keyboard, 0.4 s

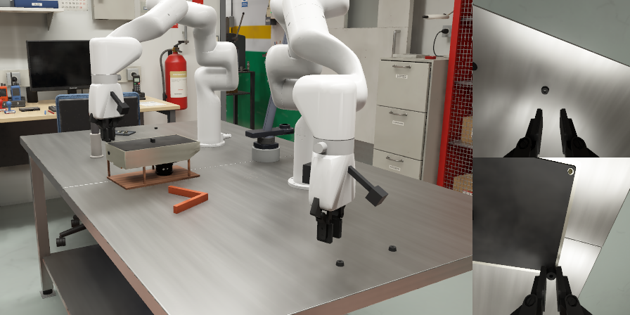R -393 293 1538, 0 100 -1, -71 0 -71, 13. L 180 361 925, 0 100 0, -65 0 -76, 25. Camera 439, 0 23 97, 100 0 0

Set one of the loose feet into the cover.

R> x6 L> d18 f31 s5
